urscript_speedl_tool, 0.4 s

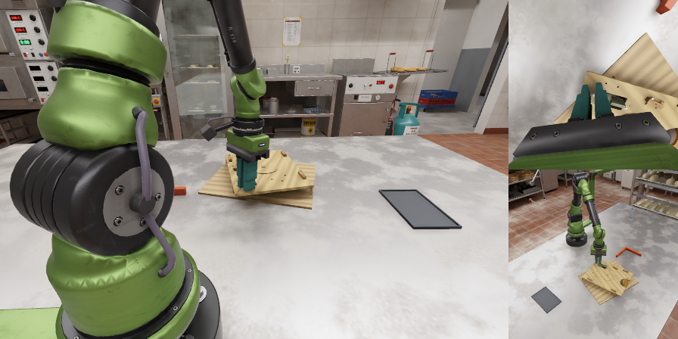R -22 265 487, -5 100 -3, -63 0 78, 12. Camera 314, -1 43 90, 100 1 0

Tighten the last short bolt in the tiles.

speedl(in_tool([0.000, -0.008, 0.000, 0.04, 0.00, -0.69]), a=5)
rq_move(222)
